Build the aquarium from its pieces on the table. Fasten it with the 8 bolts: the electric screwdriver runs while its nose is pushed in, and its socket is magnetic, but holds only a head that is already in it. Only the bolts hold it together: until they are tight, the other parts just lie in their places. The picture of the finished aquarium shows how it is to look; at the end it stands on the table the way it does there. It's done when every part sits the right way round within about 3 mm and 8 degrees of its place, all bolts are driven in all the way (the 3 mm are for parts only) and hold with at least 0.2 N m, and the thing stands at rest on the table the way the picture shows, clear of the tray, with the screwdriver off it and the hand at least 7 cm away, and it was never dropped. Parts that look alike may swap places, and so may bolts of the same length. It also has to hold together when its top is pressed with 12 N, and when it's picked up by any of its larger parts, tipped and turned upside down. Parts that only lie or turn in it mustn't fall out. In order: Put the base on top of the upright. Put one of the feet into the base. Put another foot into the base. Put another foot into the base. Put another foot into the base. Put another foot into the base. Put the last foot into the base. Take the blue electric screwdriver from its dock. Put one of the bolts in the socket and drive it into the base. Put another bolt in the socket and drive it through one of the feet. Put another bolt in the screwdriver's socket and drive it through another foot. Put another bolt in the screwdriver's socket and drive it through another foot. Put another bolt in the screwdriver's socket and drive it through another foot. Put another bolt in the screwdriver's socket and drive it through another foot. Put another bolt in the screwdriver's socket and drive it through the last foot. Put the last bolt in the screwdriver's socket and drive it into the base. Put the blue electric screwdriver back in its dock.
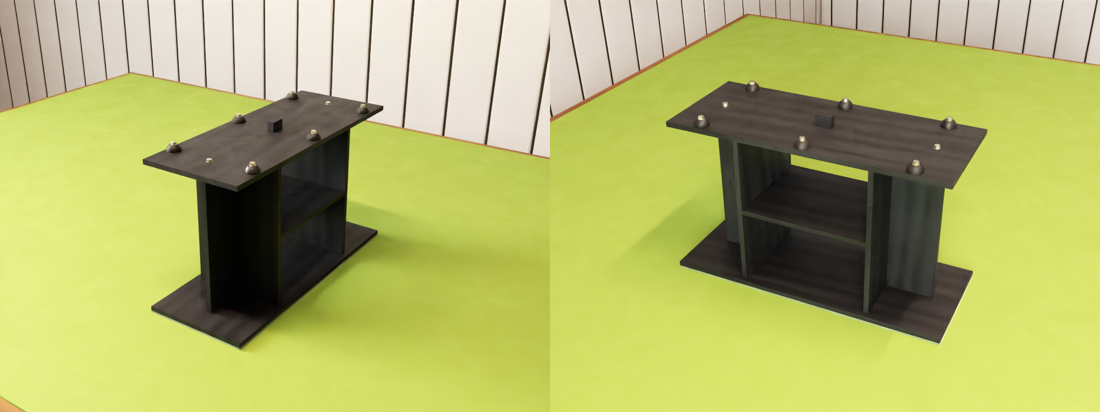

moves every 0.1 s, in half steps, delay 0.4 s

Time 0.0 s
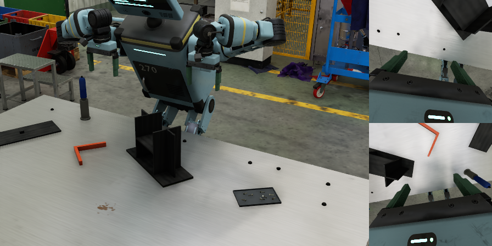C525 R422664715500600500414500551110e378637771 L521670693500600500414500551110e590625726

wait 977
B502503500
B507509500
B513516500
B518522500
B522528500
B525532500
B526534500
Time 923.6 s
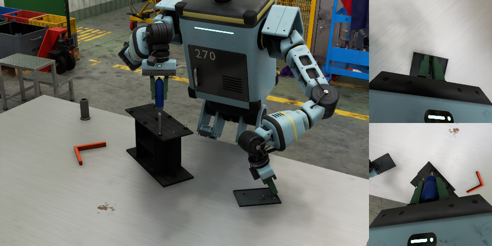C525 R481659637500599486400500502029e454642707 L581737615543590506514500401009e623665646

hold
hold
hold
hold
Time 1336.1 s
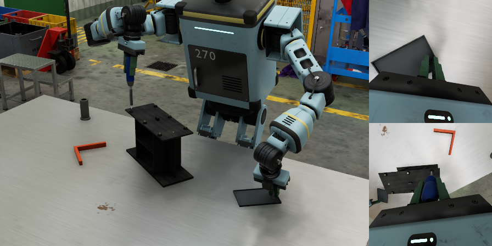C525 R451655688489599492438500578029e413633748 L580737611523590537585500448009e616650638

hold
R500500500
R500502500
hold
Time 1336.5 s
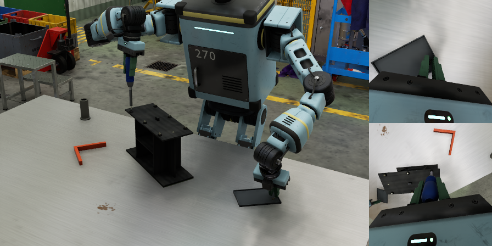C525 R450656688489599492438500578029e413633748 L580737611523590537585500448009e616650638

R500502500
hold
R498502500
hold
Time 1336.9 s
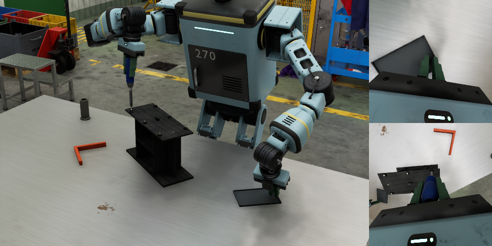C525 R450656688489599492438500578029e413633748 L580737611523590537585500448009e616650638

R500502500
hold
R500500500
R500500500
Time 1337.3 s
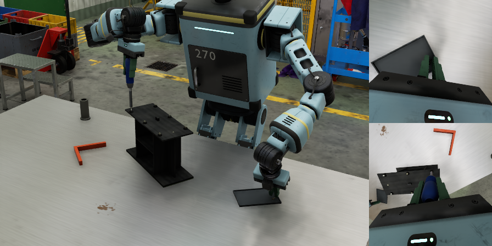C525 R450657688489599492438500578029e413634749 L580737611523590537585500448009e616650638

R500502500
R500502500
hold
hold
hold
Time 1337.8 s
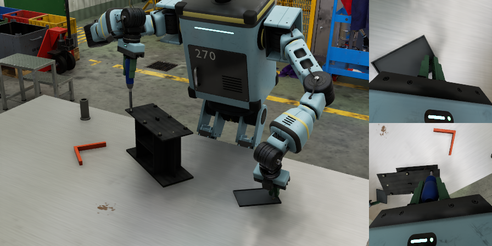C525 R450657688489599492438500578029e413634749 L580737611523590537585500448009e616650638

hold
hold
Re503514495
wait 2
R500500500
